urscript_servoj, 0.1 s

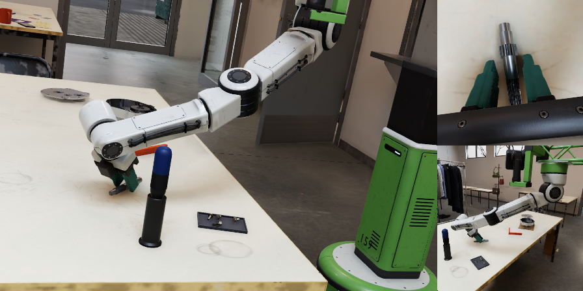R joints -44 63 85 35 -93 -101 -38, 814 118 21, -43 -43 -79, -72 70 1, 34. Torso joints 418. Base. Camera 1086 1523 553, -32 -91 -27, -94 28 17
servoj([-0.7700, 1.1007, 1.4842, 0.6175, -1.6290, -1.7693, -0.6605])
rq_move(162)
set_torso([0.418])
set_base([0.000, 0.000, 0.0000])

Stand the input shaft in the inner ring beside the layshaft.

rq_move(254)
